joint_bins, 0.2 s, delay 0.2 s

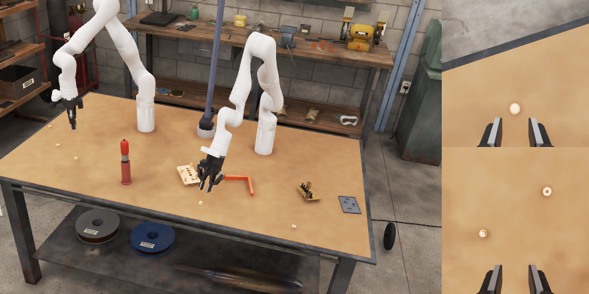R joints -44 25 -13 107 7 50 146, 397 -554 156, -1 1 -100, -88 -48 0, 28. L joints 14 36 -8 119 -48 -7 50, 557 147 76, 47 -16 -87, -35 -94 -1, 28. Camera 1915 461 1125, -84 -16 -52, -23 97 8

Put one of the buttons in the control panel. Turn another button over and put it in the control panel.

121 144 135 118 126 123 123 81 128 128 128 128 128 128 128 81
